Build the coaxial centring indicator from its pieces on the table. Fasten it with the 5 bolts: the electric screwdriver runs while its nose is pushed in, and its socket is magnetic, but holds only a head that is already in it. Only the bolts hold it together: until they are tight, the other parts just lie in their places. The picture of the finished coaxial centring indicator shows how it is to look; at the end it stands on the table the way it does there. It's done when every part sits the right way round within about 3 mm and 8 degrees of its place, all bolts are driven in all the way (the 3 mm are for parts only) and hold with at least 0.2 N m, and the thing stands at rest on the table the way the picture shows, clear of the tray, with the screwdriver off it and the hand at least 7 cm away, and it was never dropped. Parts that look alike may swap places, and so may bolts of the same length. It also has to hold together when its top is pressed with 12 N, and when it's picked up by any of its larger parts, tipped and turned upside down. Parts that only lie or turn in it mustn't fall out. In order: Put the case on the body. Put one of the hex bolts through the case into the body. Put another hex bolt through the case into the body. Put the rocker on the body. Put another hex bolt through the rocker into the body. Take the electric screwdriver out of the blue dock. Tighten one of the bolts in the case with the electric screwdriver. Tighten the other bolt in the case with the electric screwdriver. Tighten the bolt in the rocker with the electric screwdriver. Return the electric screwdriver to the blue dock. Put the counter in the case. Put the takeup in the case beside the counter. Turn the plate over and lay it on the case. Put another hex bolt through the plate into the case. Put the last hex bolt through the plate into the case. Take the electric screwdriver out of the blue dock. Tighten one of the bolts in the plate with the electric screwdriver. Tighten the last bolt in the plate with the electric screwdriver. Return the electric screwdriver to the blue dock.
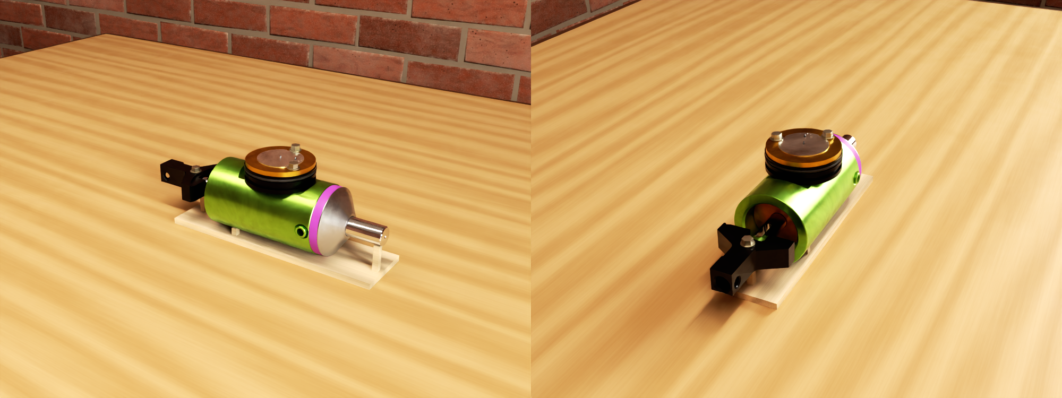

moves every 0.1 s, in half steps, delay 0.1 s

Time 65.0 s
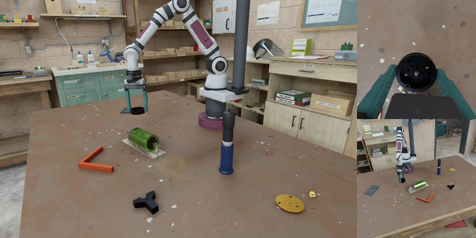C521 R453577484499600502599501486067

R523500396497512500500
R524502397497512500500
R526504406496510499500
R525504416496510499500
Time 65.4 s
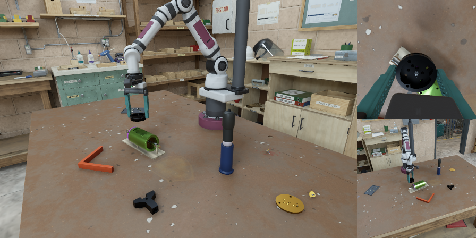C521 R458577462499600502597501477067

R520504439497508500500
R512502461
R505500481
hold
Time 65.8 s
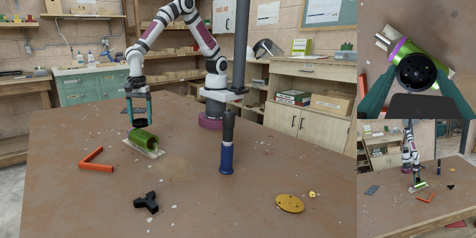C521 R462577448499600500596501472067

hold
hold
R500500500
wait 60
R500500500
R500502500
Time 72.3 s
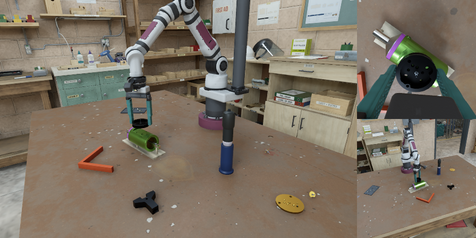C521 R462577448499600500596501472067

R500508500
R500514500
R500516500
R500516500
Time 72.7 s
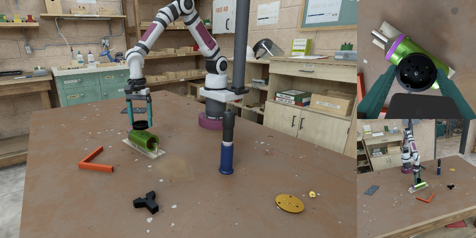C521 R462580448499600500596501472067

R500514500
R500512500
R502508501
R502504501
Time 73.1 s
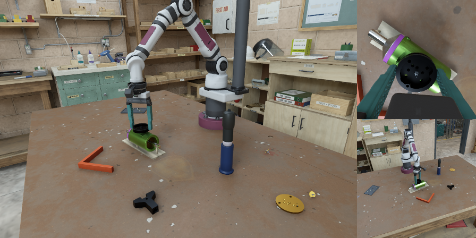C521 R462583448499600500596501472067

hold
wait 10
R500502497
hold
hold
